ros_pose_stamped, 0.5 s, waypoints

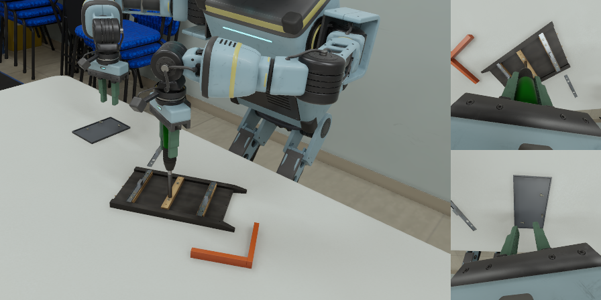R 423 -300 863, 0 0 -100, 27 -96 0, 30. L 572 96 919, 0 0 -100, -33 -94 0, 31. Base. Camera 1243 747 1461, -70 -51 -50, -62 78 8
right_pose: {position: {x: 0.4231, y: -0.3001, z: 0.8625}, orientation: {x: -0.990, y: -0.138, z: -0.001, w: 0.000}}
right_gripper: {position: 0.0297}
left_pose: {position: {x: 0.5717, y: 0.0955, z: 0.9189}, orientation: {x: -0.986, y: 0.168, z: 0.001, w: 0.001}}
left_gripper: {position: 0.0308}
base: {forward: 0.0000, left: 0.0000, turn_left: 0.000}

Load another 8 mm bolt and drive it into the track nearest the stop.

right_pose: {position: {x: 0.4233, y: -0.3001, z: 0.8625}, orientation: {x: -0.990, y: -0.139, z: -0.001, w: 0.000}}
right_gripper: {position: 0.0291}
left_pose: {position: {x: 0.5717, y: 0.0958, z: 0.9169}, orientation: {x: -0.986, y: 0.168, z: 0.001, w: 0.001}}
left_gripper: {position: 0.0000}
